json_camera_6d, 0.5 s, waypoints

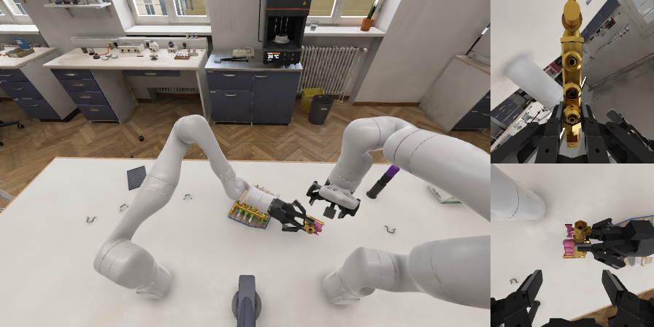R 268 148 622, 0 68 73, -85 -38 36, 85. L 229 225 696, 85 39 -35, 37 -92 -12, 23. Camera 826, 0 -68 -73
{"right": {"position": [0.268, 0.148, 0.622], "rotation": [-0.519, 0.629, -0.578, -0.855, -0.379, 0.355], "gripper": 0.085}, "left": {"position": [0.229, 0.225, 0.696], "rotation": [0.369, 0.026, 0.929, 0.368, -0.922, -0.120], "gripper": 0.023}}

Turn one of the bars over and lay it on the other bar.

{"right": {"position": [0.260, 0.158, 0.612], "rotation": [-0.523, 0.627, -0.577, -0.852, -0.380, 0.359], "gripper": 0.085}, "left": {"position": [0.229, 0.223, 0.695], "rotation": [0.144, 0.476, 0.867, 0.495, -0.794, 0.354], "gripper": 0.000}}
